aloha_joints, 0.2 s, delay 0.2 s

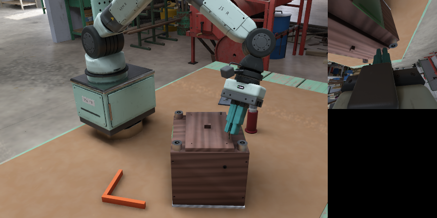R joints 5 48 17 83 -46 64 -57, 563 -81 231, 0 -48 -88, 100 0 0, 6. Camera 890 -694 634, -61 66 -45, 75 66 -4
[0.081, 0.833, 0.289, 1.445, -0.807, 1.118, -0.991, 0.07]

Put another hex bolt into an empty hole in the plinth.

[0.094, 0.837, 0.284, 1.450, -0.813, 1.104, -0.999, 0.00]
